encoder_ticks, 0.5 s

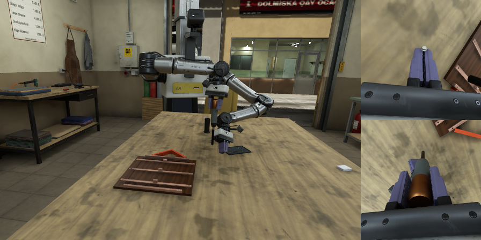R joints 98 13 -95 93 89 -93 -55, 522 -2 1055, 13 -15 -98, -71 -70 1, 30. L joints 59 33 -91 109 22 -62 -74, 519 62 827, 60 -25 -76, 13 -91 40, 2. Torso joints 331. Base. Camera 1402 -413 1235, -93 26 -25, 26 96 2
3166,2200,969,3110,3056,986,1418,30,2723,2425,1012,3290,2300,1340,1207,2,331,0,0,2048

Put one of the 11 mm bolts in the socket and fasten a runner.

3167,2200,970,3109,3057,985,1418,0,2698,2332,901,3263,1909,1254,1135,0,331,0,0,2048
